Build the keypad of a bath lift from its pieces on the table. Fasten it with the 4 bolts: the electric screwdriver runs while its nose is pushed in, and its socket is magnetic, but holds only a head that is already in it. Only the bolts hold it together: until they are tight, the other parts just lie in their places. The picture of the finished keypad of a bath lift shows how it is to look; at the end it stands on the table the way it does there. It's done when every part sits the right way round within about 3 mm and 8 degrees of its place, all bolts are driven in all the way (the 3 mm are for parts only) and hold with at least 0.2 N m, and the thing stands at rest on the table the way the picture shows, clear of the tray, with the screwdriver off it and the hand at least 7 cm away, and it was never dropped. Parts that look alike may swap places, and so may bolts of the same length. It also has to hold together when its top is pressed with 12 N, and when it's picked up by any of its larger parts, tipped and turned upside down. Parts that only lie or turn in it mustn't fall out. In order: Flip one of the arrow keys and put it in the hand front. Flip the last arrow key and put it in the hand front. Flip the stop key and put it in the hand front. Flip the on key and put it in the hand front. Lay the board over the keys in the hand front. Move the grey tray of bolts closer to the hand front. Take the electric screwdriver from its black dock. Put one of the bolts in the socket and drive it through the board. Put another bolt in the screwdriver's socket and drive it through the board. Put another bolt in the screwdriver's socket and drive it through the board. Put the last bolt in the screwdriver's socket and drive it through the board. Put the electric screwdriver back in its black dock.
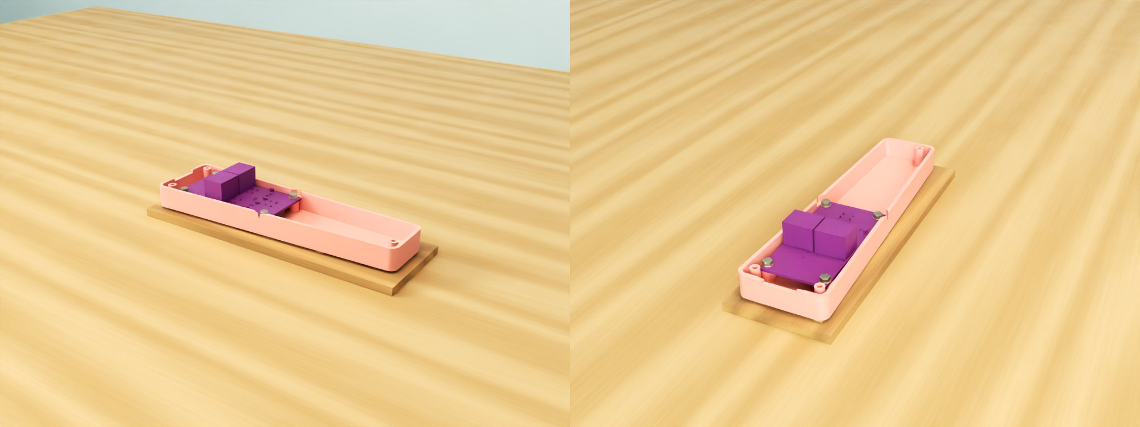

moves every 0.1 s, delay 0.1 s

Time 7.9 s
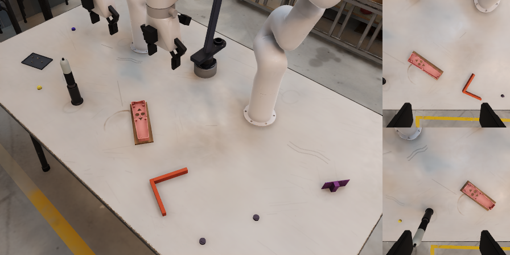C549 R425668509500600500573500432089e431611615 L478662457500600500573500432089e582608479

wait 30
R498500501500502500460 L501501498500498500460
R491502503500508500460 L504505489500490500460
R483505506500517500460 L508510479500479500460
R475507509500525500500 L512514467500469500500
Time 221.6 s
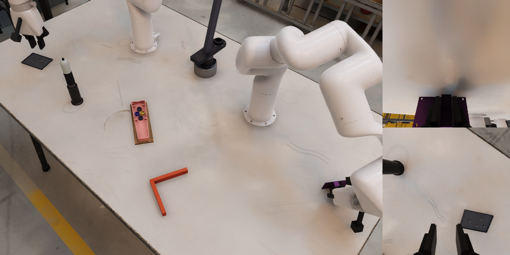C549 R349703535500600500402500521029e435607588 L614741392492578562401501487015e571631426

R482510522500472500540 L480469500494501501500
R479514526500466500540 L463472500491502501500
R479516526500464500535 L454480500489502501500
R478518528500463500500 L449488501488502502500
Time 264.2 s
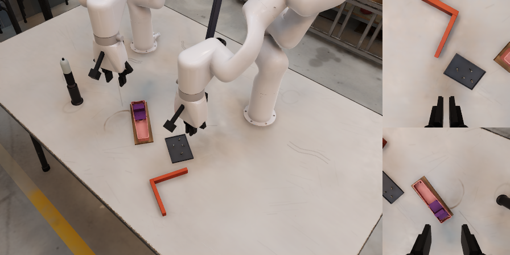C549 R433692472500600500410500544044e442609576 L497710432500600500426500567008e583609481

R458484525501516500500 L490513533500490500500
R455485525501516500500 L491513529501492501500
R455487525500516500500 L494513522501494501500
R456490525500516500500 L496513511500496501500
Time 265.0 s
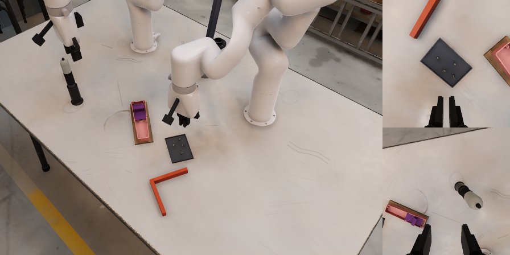C549 R396682494500600500442500581044e444607588 L492720448500600500416500554008e579608482

R469500516500511500500
R480507510500507500500
R490512505500504500500
R497510502
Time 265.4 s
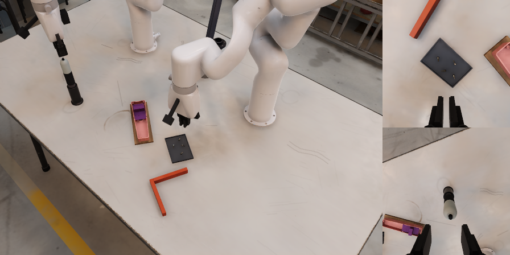C549 R385684500500600500454501589044e443607589 L493720448500600500416500554008e579608482

R499503500
hold
hold
hold
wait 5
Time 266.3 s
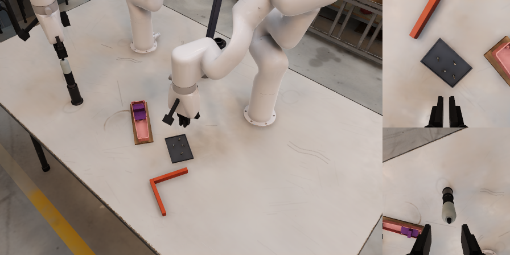C549 R385685500500600500454500589044e443607589 L492720448500600500416500554008e579608482

L499500500
hold
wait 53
R500503500
R498513501
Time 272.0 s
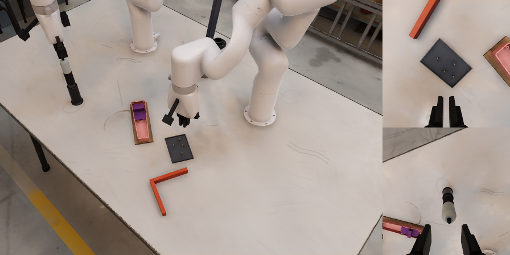C549 R385685500500600500454500589044e443607589 L492720448500600500416500554008e579608481

R497523502501500500500
R497529502
R499529501
R500530501
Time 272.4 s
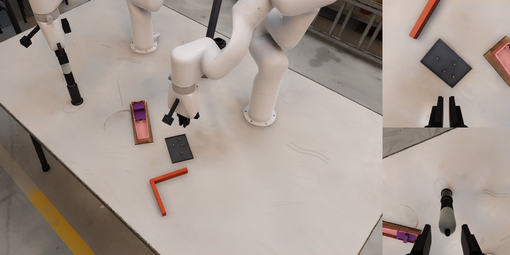C549 R384695500500600501454500589044e441607586 L492720448500600500416500554008e579608481

R500529500
R500525500
R500518500
R500509500
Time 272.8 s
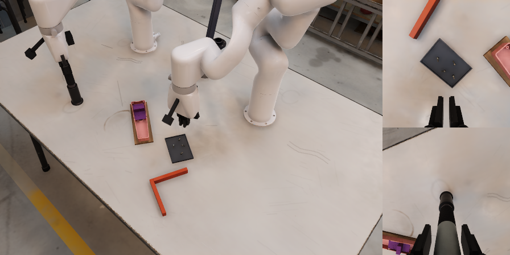C549 R384706501500600501454500589044e439607584 L492720448500600500416500554008e579608481

R499502500
hold
R500500500500500500460
R500500500500500500460
R500500500500500500460
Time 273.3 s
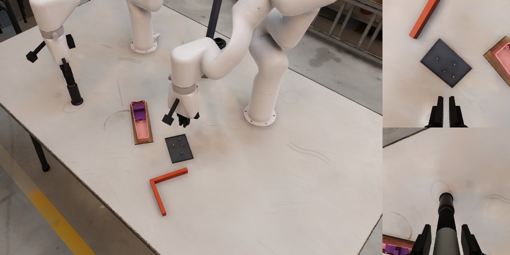C549 R384707501500600500454500589044e439608583 L492720448500600500416500554008e579608481

hold
R500500500500500500462
hold
hold
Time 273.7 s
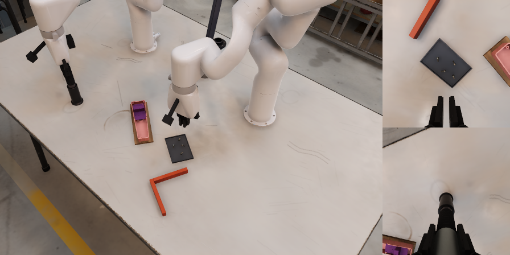C549 R384707501500600500454500589031e439608583 L492720448500600500416500554008e579608481

hold
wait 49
R500499500 L500500500500501500500
R501491500 L500503498500509499500
R501480500 L501507496499519497500
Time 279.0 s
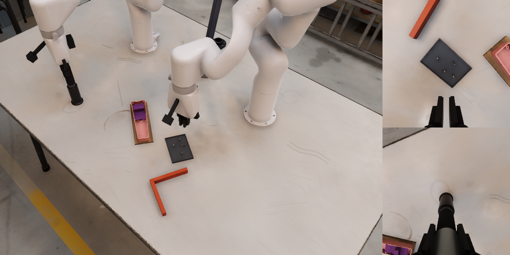C549 R384707501500600501454500589031e439608583 L492720448500600500416500555008e579608481

R500465499 L502512495499530496500
R499456499 L501515494500538495500
R500452499 L502517493500542494500
R502452499 L502516492501543494500
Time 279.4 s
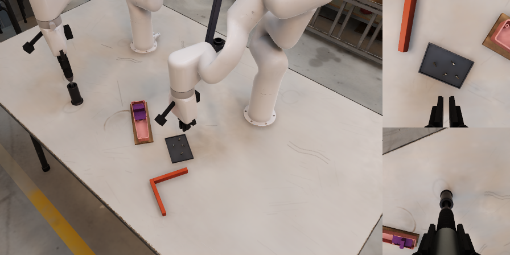C549 R384695501500600500454500589031e441607587 L493724446505600499444504583008e573607479

R507457495 L502516493502543494500
R513465489 L501515493502541494500
R519480485 L502516495503539494500
R521494483 L502515495503533494500
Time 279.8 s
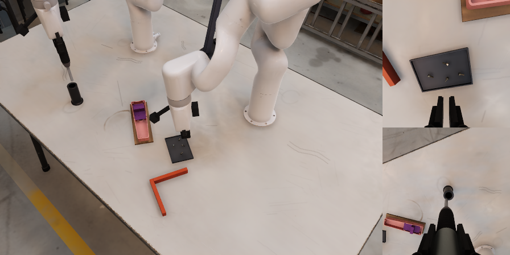C549 R387678499500600500454500589031e443607589 L493731443512599495503504600008e564607476

R519505485 L501517498502522496500
R515505488 L500518500501510498500
R508503493 L501513501500503500500
hold
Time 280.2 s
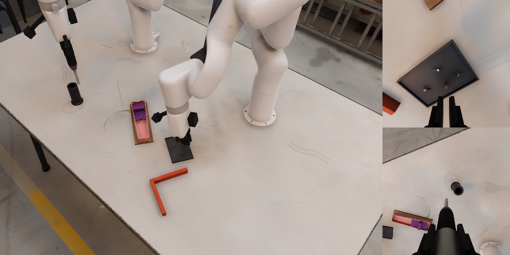C549 R394678492500600501454499589031e443607587 L494738442517598494537499593008e555608475

hold
L500500500
hold
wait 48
L500502499
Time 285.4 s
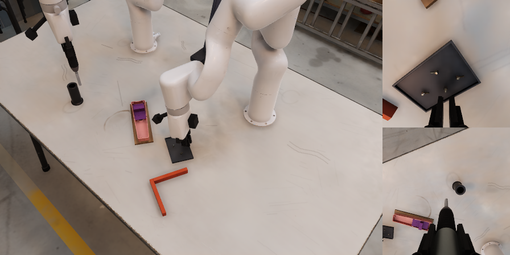C549 R395679492500600500454500589031e443607587 L494740442516599494537500593008e555608475

L500505499
L501507499
L500507500
L500507500
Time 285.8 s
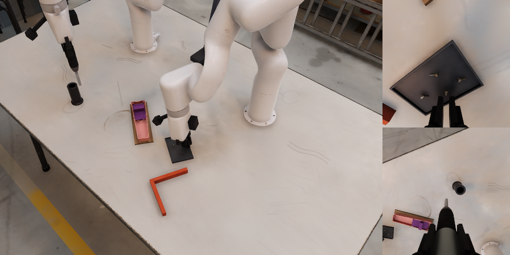C549 R395679492500600500454500589031e443607587 L494742441516599494537500593008e553608475

L500506500
L500504500
hold
L500503500
L501503500500500500492
hold
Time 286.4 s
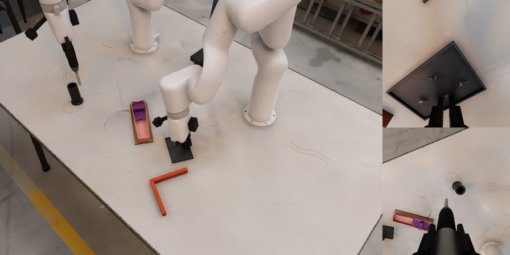C549 R395679492500600500454500589031e443607587 L494743441516599494537500593008e551608474

hold
hold
L501503500
hold
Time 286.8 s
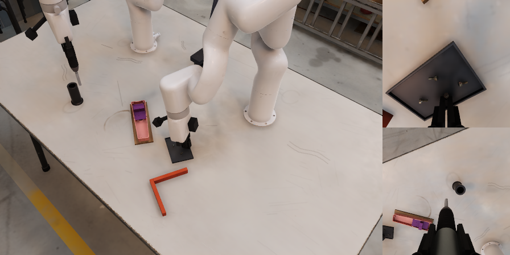C549 R395679492500600500454500589031e443607587 L494743441516599494537500593002e551608474

hold
hold
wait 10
R502499499500501500500 L501501500
R511497493500503500500 L500492500500500500500
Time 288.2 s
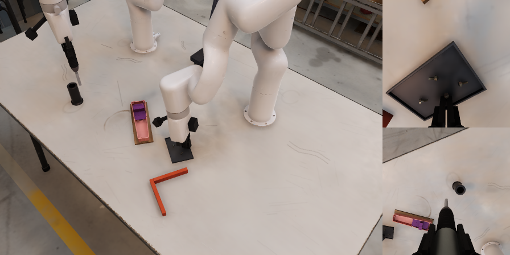C549 R395679492500600500454500589031e443607587 L494743441516599494537500593002e551608474

R523494487500506500500 L500483499502501502500
R535492480500509501500 L497477497508504508500
R540492476500512501500 L498479496515507512500
R544492474500512500500 L497486494518508515500
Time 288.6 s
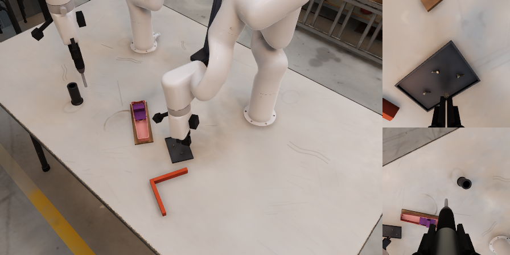C549 R404677487500600500463500593031e443607586 L494738441511599498539498592002e558607475

R543492476500512500500 L496493494519509516500
R544494477500512500500 L496495494518509518500
R546497476500512500500 L495494493518509520500
R546498476499512500500 L496494494518509521500
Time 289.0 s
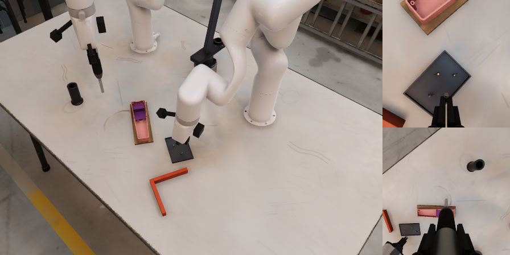C549 R422674476499600501480499598031e443608581 L492733439490597524553485584002e562607474

R545499477499512500500 L495493494518509522500
R547500476500512499500 L495493493518509524500
R546502477500512500500 L495492493517508525500
R544503476500513500500 L495492494517507525500e457515478
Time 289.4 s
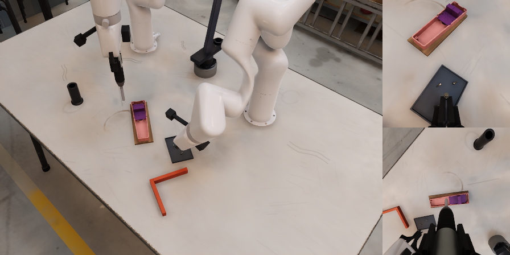C549 R442674466500600500497500600031e441610573 L490730436466580550568484571002e554608470

R547503476499512500500 L493492496516506525500
R545505476500512500500 L488493504515505524500
R543507479500511500500 L485494513512504520500
R537507481499510500500 L483497519508503512500
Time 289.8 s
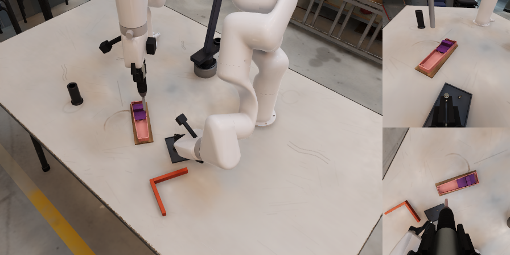C549 R461676456499600501516500599031e442614560 L486727435448552568578496563002e538615460

R531506483499509500500 L485499519504501505500
R524504487499507500500 L487500518
R517503491500505500500 L491501513
R509501495 L495501508
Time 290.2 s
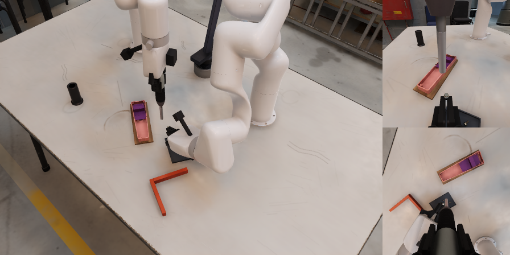C549 R475679448499600500530500596031e445620550 L480726443444540573579500561002e535617459

L499500502
R500499500
hold
hold
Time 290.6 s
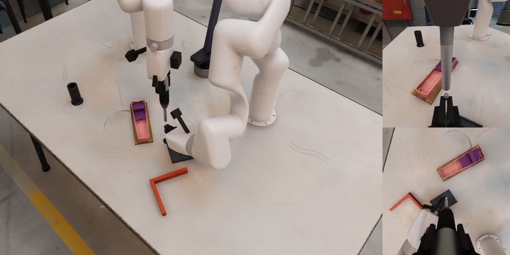C549 R476679447499600500531500595031e446621549 L479726444445540573579500561002e535616460

R500499500
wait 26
R500502500
R500505500 L500500500500501500500
R500507500
R499506500
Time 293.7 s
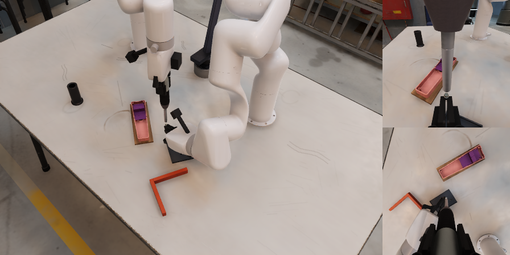C549 R477680447499600500530500595031e446621549 L479726444445541573580500560002e535616460

R500504500
R500503500
R500502500
R500503500
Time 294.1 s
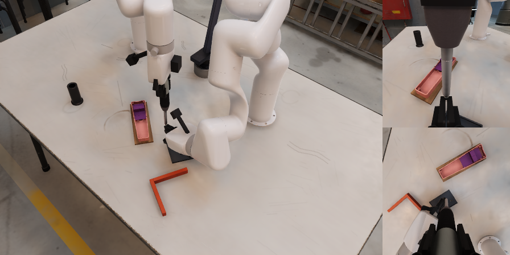C549 R476683447499600500531500595031e446621549 L479726444445540573580500560002e535617459

R500501500
hold
L500499500
hold
hold
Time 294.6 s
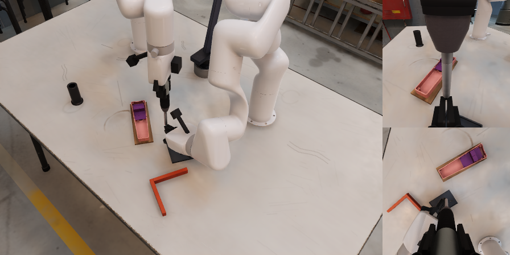C549 R476683447499600500531500595031e445621549 L479726444445541573580500560002e535617459

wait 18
R500500500500499500500
R500500500500496500500
R500500500500491500500
R500500500500484500500
R500500500500478500500
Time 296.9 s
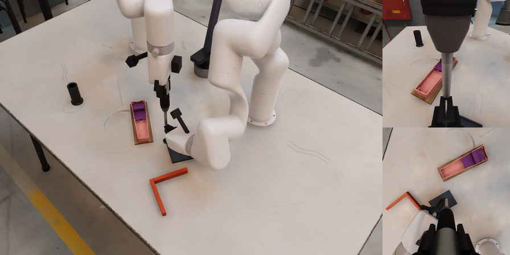C549 R476683447499600500524500597031e445621549 L479726444445541573580500560002e535616460

R500500500500472500500
R500500500500468500500
R500498500500466500500
R500499499500466500500
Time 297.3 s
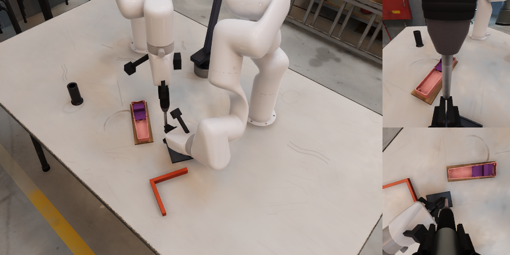C549 R476684447499600499485500599031e444621549 L479726444445541573580500560002e535616460

R500499499501465500500
R500499500500467500500
R500499500500470499500
R500499500500474500500
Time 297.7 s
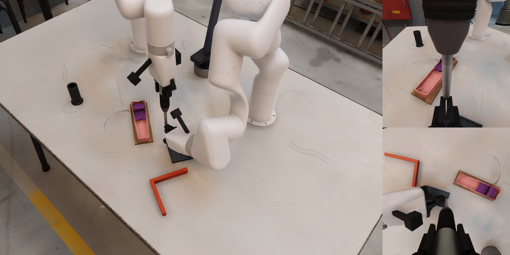C549 R476684447499600499440500580031e443621549 L479726444445541573580500560001e535616460

R500500500500481500500
R501499499499489499500
R500499499
hold
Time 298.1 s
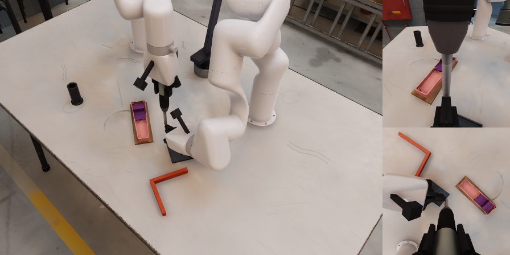C549 R476684447499600500419500559031e442621548 L479726444445541573580500560000e535617459

hold
hold
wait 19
R501499500500501500500
R501500500500504500500
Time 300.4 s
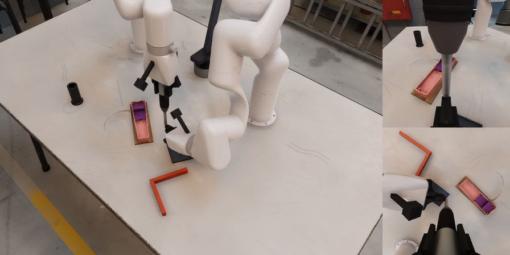C549 R476684447499600500420499559031e442622548 L479726444445540573580500560000e535617459

R500500500499510499500
R500500500499517499500
R500499499499524499500
R501499500500529500500
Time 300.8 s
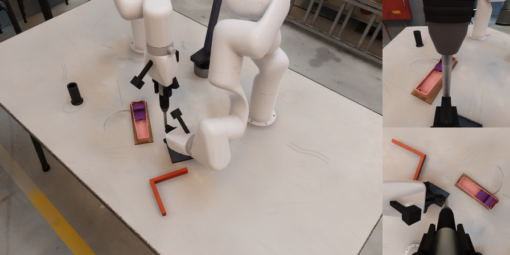C549 R476684447499600500432500573031e442621549 L479726444445541573580500560000e535617459

R500499500500532500500
R500499500500499500500 L500500500
hold
hold
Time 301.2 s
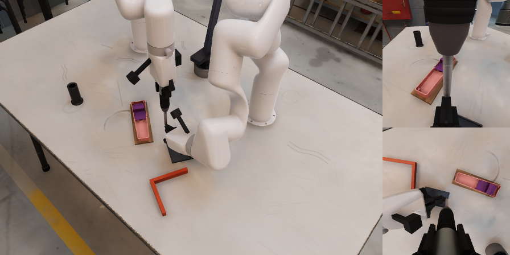C549 R476684447499600500445499583031e444621549 L479726444445540573580500560000e535617460

hold
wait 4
L500500500500500500514
hold
hold
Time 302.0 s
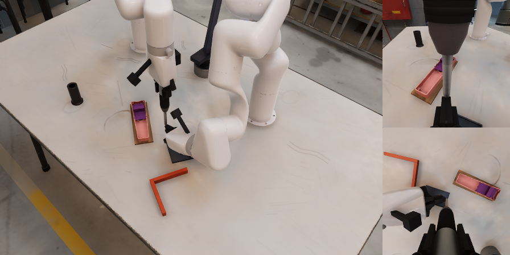C549 R476684447499600500444499583031e443621549 L479726444445540573580500560002e535617459

hold
hold
hold
R500498500
R500492500
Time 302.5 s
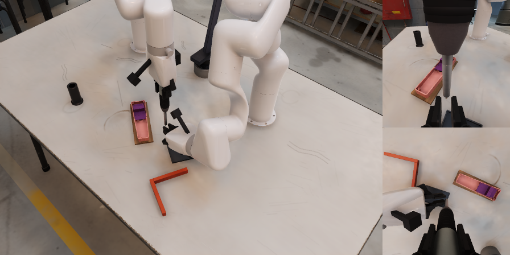C549 R476684447499600500444499583031e443621549 L479726444445540573580500560014e535617459

R500484500
R500481500
R500483500
R500491500
